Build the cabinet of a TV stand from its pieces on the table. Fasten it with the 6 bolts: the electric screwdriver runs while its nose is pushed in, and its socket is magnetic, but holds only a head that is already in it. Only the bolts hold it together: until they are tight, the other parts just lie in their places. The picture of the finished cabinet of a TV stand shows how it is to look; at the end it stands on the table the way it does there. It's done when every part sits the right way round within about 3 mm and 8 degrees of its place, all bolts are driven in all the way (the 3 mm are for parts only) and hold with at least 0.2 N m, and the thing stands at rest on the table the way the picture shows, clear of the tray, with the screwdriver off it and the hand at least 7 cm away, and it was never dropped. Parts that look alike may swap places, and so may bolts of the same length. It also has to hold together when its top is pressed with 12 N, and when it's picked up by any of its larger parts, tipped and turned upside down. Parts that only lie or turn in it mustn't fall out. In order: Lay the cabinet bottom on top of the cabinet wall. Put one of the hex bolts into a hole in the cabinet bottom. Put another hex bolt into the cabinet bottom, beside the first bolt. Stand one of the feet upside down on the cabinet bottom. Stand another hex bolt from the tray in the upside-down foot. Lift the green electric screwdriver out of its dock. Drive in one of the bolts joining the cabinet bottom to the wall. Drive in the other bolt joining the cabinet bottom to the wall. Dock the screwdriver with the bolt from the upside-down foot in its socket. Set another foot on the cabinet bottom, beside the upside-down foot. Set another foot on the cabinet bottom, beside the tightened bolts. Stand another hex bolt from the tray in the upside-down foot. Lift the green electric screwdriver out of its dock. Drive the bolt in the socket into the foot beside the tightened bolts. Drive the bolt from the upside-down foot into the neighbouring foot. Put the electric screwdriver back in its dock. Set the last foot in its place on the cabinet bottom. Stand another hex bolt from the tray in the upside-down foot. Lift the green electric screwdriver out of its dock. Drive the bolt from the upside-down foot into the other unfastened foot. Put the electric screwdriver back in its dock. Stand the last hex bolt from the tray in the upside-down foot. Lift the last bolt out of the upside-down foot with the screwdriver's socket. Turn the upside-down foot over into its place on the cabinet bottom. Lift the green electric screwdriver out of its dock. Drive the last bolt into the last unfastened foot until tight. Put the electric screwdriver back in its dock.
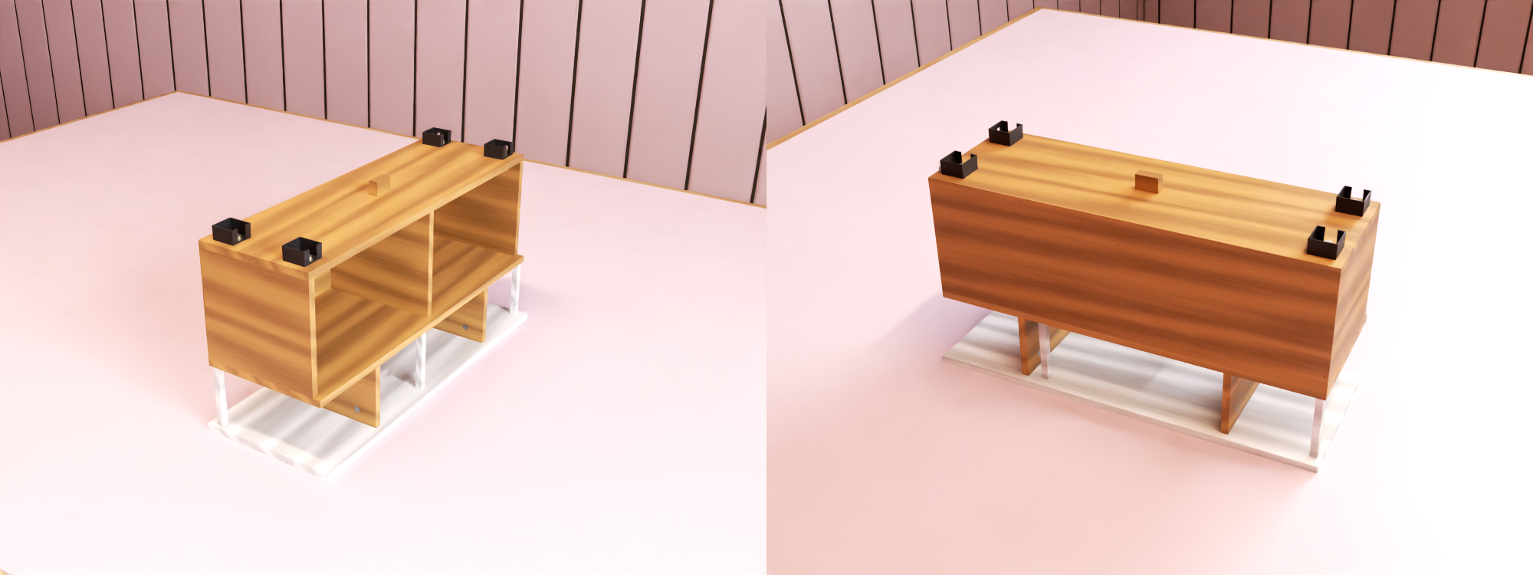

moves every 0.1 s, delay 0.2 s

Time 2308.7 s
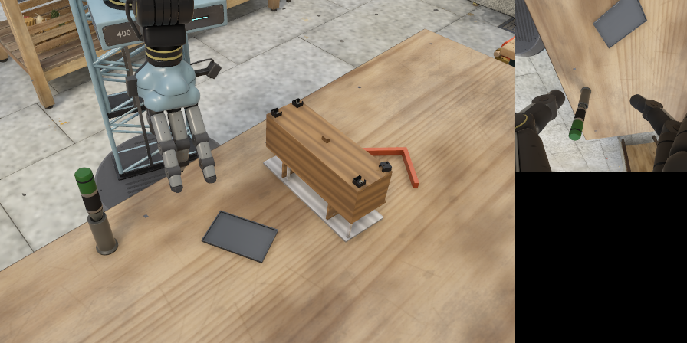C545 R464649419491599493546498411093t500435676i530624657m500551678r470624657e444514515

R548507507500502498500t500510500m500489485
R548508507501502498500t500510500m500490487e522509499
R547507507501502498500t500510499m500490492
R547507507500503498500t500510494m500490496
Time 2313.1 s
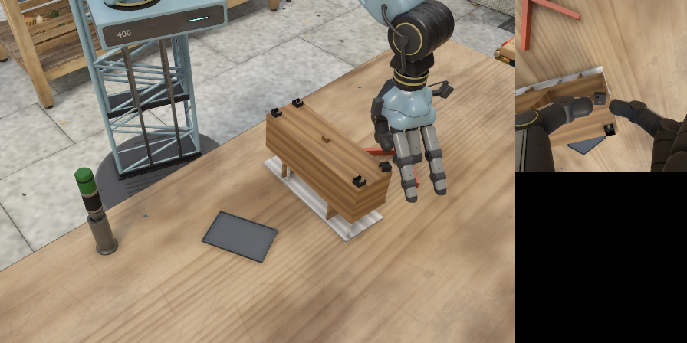C545 R570669432501600497530497405021t500477658i530624657m500521660r470624657e495549508

hold
hold
hold
hold
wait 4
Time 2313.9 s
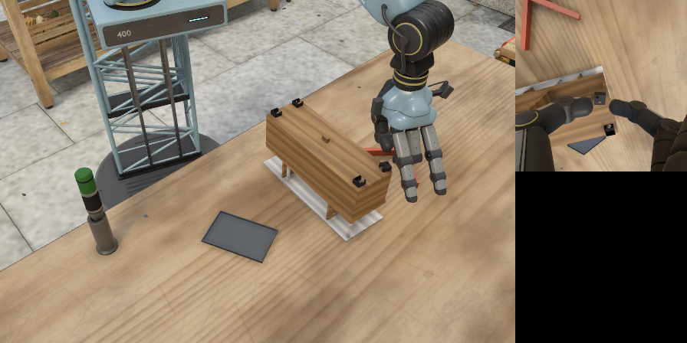C545 R570669432501600497530497405021t500477658i530624657m500521660r470624657e495549508

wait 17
R500501500
R499504500
R499507500
R500508499
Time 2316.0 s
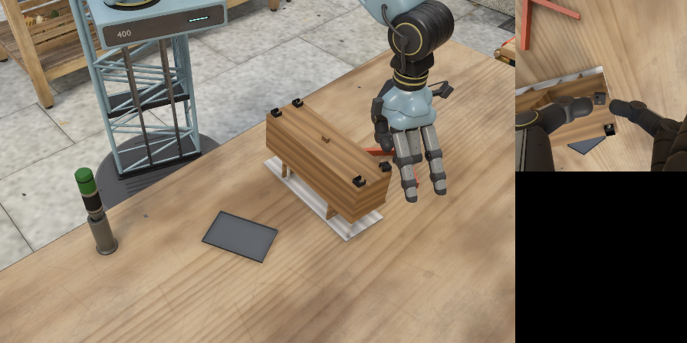C545 R570669432501600497530497405021t500477658i530624657m500521660r470624657e495550508

R501507499
R500506499
R500505500
R500505500
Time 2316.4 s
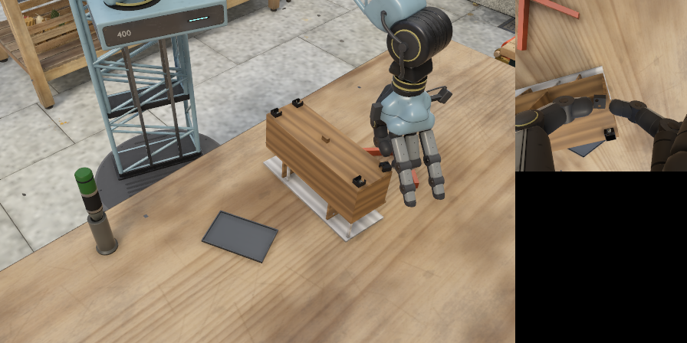C545 R570672432501600497530497405021t500477658i530624657m500521660r470624657e496551507

R500506500
R500506500
R500505500
R500504500
